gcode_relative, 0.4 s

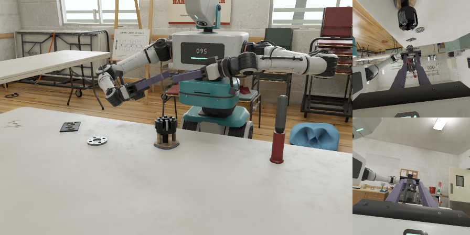R 432 -42 275, 1 90 43, 100 -1 0, 50. L 431 20 273, 1 -97 -26, 100 1 0, 31. Base. Camera 1467 507 515, -85 -41 -33, -43 90 -1

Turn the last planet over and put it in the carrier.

T1 G91 G1 X-0.7 Y-0.2 Z-0.8 A0.2 B0.1 C0.4 S50.3
T2 G91 G1 X0.0 Y0.0 Z0.0 A0.0 B0.0 C0.0 S0.0
